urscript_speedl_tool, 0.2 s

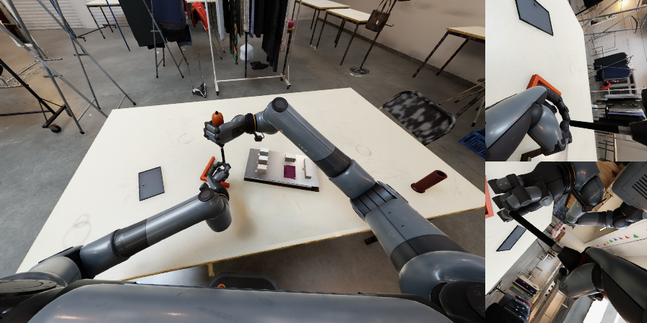R -126 340 427, -88 3 47, -47 1 -88, 0, tips 38 58 105, 24 37 70, 6 36 69, -13 33 63. L -69 493 399, 44 -14 89, 68 -60 -43, 0, tips 17 -40 107, 24 -51 109, 6 -45 65, -13 -42 58. Base. Camera 601, 0 77 64, 100 0 0

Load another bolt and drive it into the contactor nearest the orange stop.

speedl(in_tool([0.003, 0.041, 0.007, -0.62, 0.00, -0.04]), a=5) # right
rq_move(255) # right
set_thumb([0.000, 0.000, 0.000]) # right
set_index([0.000, 0.000, 0.000]) # right
set_middle([0.000, 0.000, 0.000]) # right
set_ring([0.000, 0.000, 0.000]) # right
speedl(in_tool([0.005, 0.000, 0.003, -0.37, -0.34, -0.05]), a=5) # left
rq_move(255) # left
set_thumb([0.000, 0.000, 0.000]) # left
set_index([0.000, 0.000, 0.000]) # left
set_middle([0.000, 0.000, 0.000]) # left
set_ring([0.000, 0.000, 0.000]) # left
set_base([0.000, 0.000, 0.00])
